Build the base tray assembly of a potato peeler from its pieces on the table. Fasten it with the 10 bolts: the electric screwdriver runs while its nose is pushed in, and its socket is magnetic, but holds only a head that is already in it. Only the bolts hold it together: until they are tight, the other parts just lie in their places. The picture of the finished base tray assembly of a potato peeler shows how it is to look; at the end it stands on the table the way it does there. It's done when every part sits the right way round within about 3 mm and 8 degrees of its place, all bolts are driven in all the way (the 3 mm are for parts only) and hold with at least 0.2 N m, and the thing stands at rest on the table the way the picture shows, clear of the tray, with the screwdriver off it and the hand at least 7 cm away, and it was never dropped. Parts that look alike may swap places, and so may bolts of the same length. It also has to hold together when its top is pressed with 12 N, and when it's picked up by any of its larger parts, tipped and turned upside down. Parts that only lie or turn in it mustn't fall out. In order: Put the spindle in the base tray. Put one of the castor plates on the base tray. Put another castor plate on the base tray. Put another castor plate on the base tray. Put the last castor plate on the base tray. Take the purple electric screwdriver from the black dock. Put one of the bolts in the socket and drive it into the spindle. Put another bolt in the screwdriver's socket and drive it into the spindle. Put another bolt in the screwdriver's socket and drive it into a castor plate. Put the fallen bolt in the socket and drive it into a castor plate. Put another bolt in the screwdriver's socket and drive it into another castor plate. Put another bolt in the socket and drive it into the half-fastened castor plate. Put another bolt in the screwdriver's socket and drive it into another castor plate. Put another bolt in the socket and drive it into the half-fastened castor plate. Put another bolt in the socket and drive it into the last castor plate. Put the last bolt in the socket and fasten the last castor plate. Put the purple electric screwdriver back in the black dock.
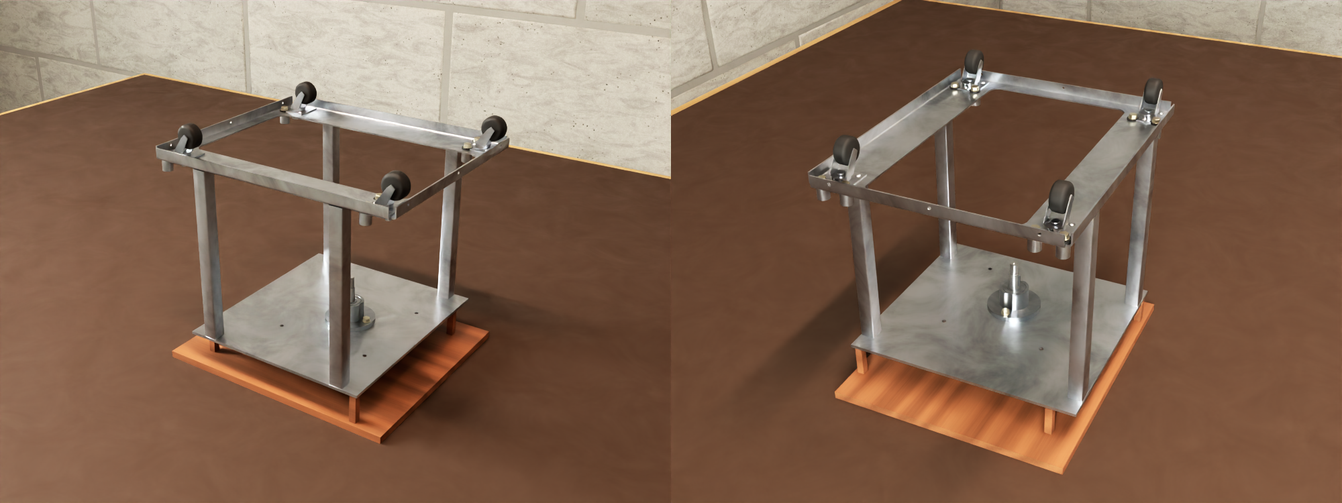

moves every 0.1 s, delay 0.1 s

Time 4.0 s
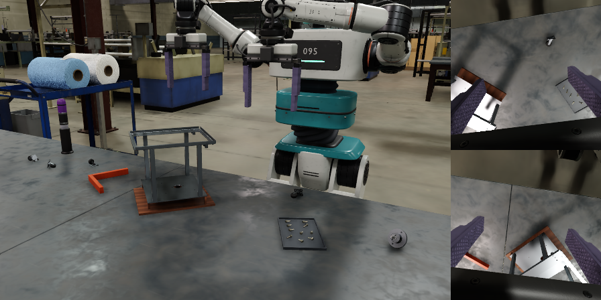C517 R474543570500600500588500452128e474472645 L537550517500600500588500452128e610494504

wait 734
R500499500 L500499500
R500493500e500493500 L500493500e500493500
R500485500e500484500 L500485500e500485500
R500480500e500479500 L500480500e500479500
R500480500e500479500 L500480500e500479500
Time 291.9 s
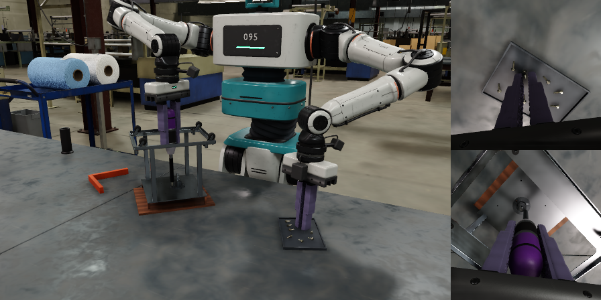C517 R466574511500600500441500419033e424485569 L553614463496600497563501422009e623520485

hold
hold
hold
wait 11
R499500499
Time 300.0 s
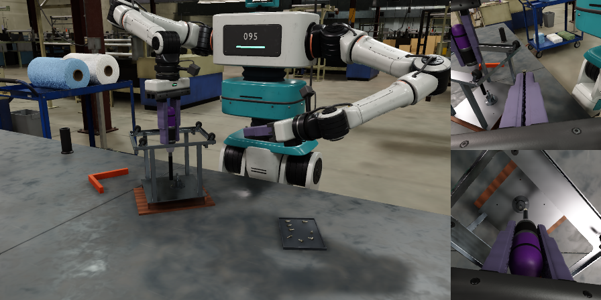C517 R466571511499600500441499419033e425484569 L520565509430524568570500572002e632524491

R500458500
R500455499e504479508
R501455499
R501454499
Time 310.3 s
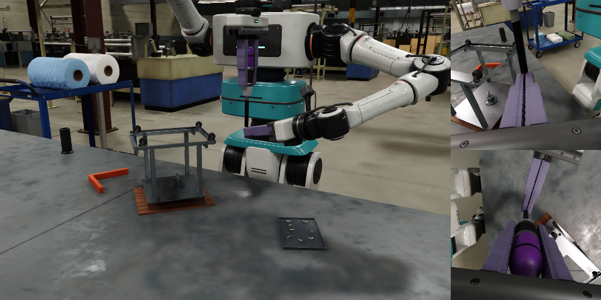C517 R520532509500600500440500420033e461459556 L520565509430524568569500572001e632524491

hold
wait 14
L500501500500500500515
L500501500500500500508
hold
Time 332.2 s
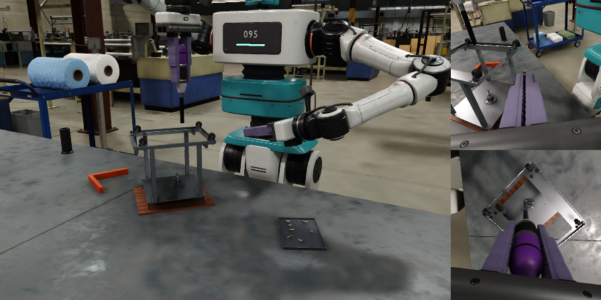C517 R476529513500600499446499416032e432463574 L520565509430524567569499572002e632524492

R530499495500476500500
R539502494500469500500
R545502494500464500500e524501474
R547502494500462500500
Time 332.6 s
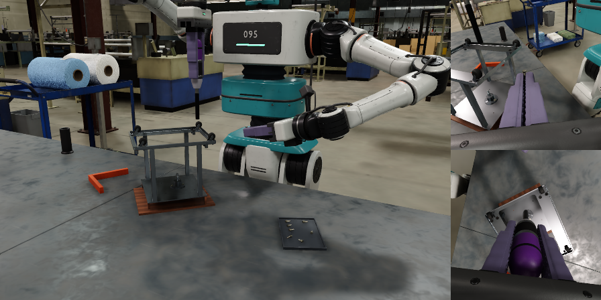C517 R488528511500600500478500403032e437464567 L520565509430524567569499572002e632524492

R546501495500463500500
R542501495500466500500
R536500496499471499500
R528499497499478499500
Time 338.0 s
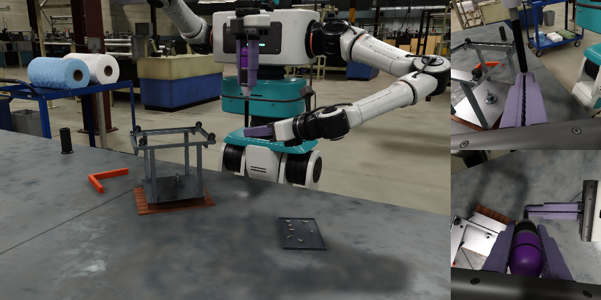C517 R520533509500600500554500416032e457468550 L520565509430524567569499572002e632524492

R500499500500539500500
R500500500500541500500
R500500501500541500500e506487507 L500499500
R500500501500540500500
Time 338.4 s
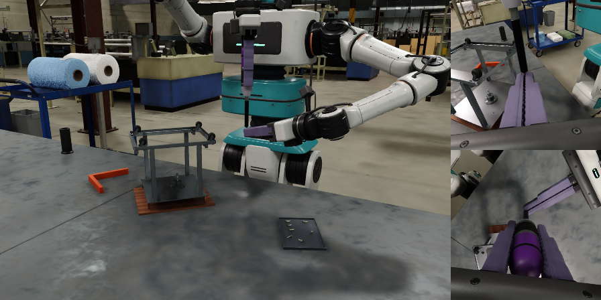C517 R520533509500600500499500400032e458463552 L520565509430524567569499572002e632524492

R500500501500540500500
R500500500500534500500
R500499500500518500500
R500498500500505500500
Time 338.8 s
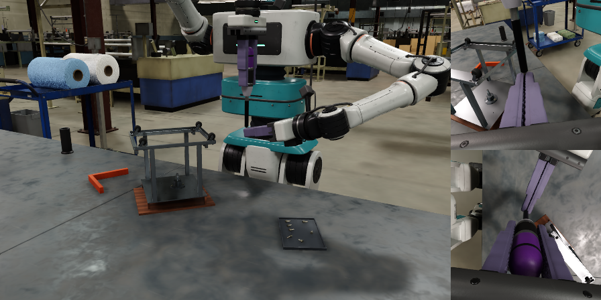C517 R520533509500600500444500417032e460458555 L520565509430525567569499572002e632525492

hold
hold
hold
hold
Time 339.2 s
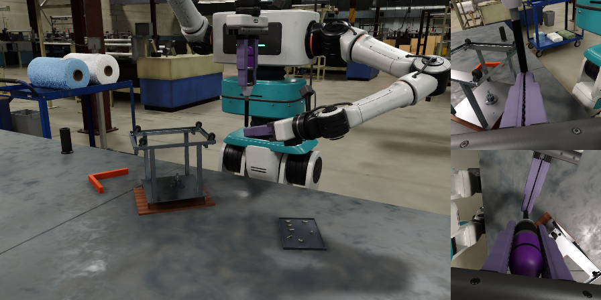C517 R520532509500600500440500420032e461458556 L520565509430524567569500572001e632525492

hold
hold
hold
hold
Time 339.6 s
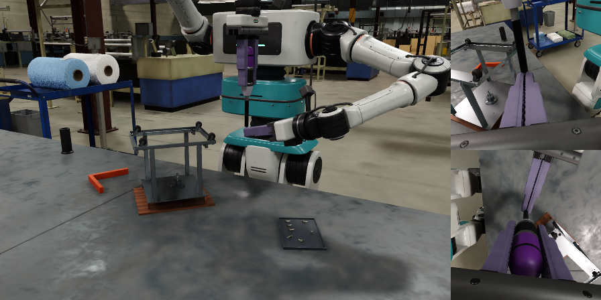C517 R520532509500600500441500420032e461458556 L520565509430524567569500572002e632525492

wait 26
L500500500500500500514
L500500500500500500507
hold
hold
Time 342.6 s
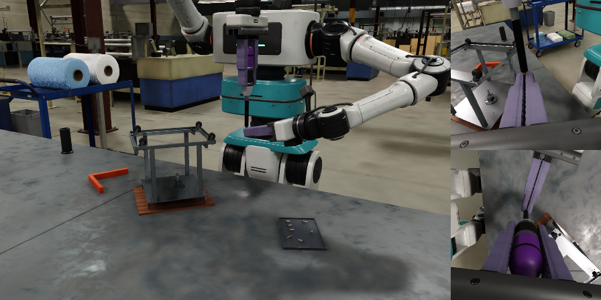C517 R520532509500600500441500420032e461458556 L520565509430524567569499572014e632525492

hold
R501495500 L503501497
R501489500 L507501493
R495488498 L511504488500499497500
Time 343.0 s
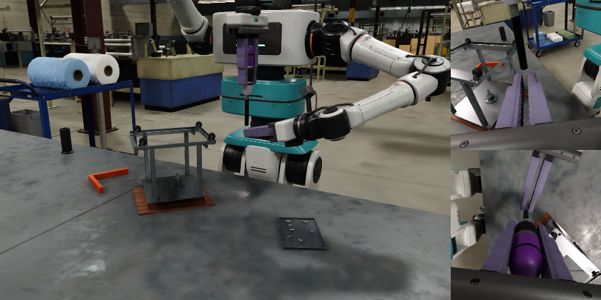C517 R520531509500600500441500420032e461458556 L521565508430524567569499572008e632525492

R487490495 L513509485500498493500
R475494491 L511513483500495486500
R464497488 L510517481500493478500
R457498486 L511522478499491471500e499483495
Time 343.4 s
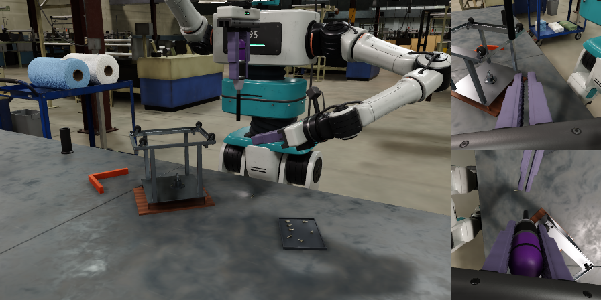C517 R510528505500600500441500420032e455459558 L527571500432539563563485577008e634521492

R455499484500500501500 L513527474499488466500
R455500484 L516528470498485464500
R455500484e485507505 L518527468497482464500
R454499484 L518527467495479466500
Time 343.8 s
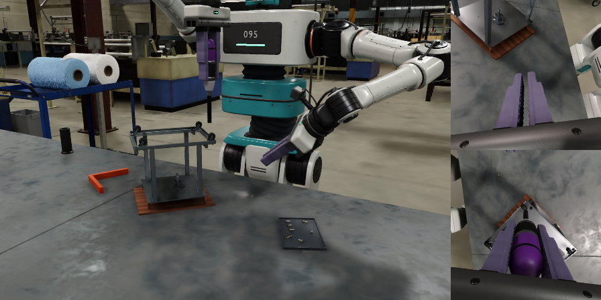C517 R490528498500600500441500419032e447462560 L534583487450572548529462588008e631514489

R453498484 L517527467493478467500
R454499484 L517526467491476468500
R455499483 L517525466489474470500e478489488
R455498484 L517523468487475474500
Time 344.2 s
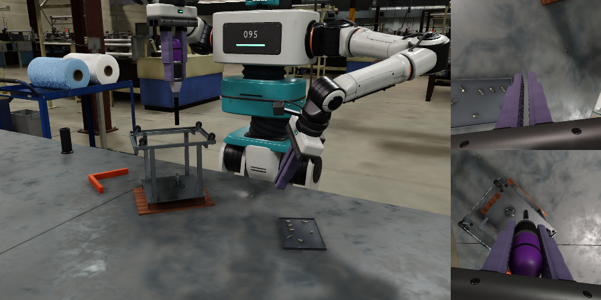C517 R469528491500600500441500419032e442466560 L542594472478594524478471593008e623510484

R455497484 L515520470487476478500
R460501486 L512518477489480482500
R469505489500499501500 L508516483491486487500
R481511494 L506517490494491492500
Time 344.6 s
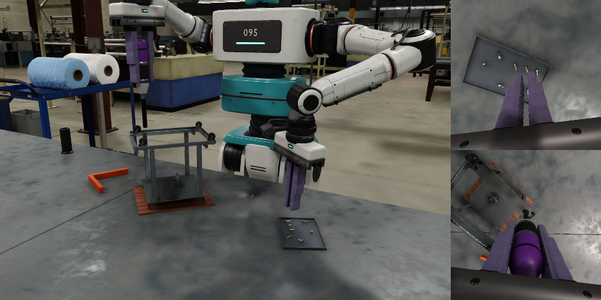C517 R453528485500600500441500419032e440469559 L547602463499600506448494585008e616509480

R491516497 L504519496498496496500
R497515499 L502516499
R499511499 L501511499499500500500
R500506500 L501506500
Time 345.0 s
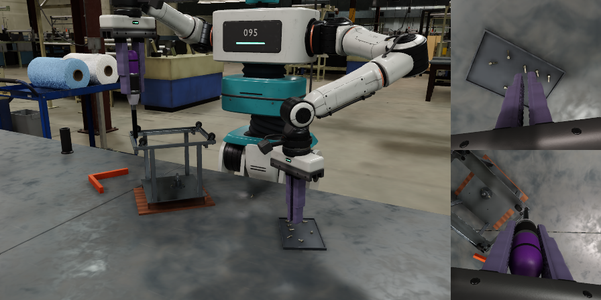C517 R449535483499600500441500419032e439474558 L548609460504600503443500582008e611512479

R501503500 L500503501500500500500
hold
hold
R500499500
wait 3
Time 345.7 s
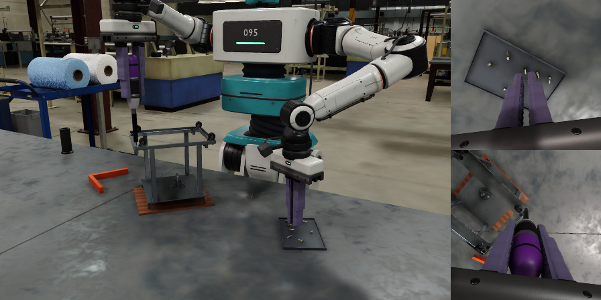C517 R449536483499600500441500419032e439474558 L548610461505600503443500582008e611513479

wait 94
L500501500
L500504500500502500500
L500507501500504500500
L500507501
L500506500
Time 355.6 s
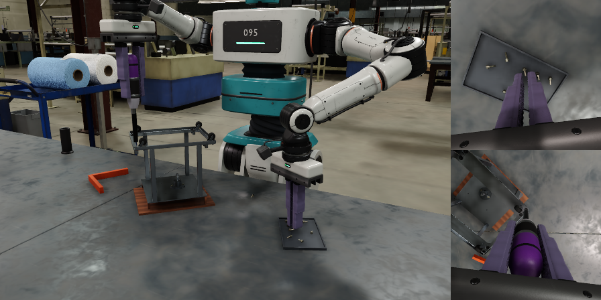C517 R449536483499600500441500419032e439474558 L548612461505600503446500584008e610513479

L501505500
L501504500
hold
hold
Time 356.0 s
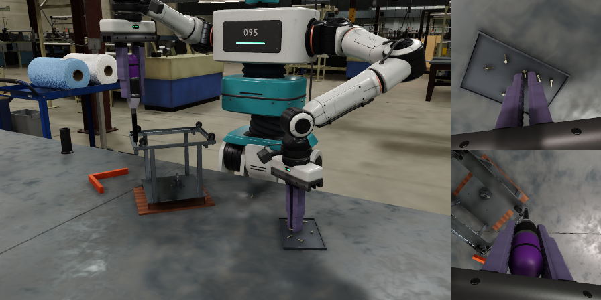C517 R449536483499600500441500419032e439474558 L548614461505600503446500584008e610515479

L500501500500500500492
hold
hold
hold
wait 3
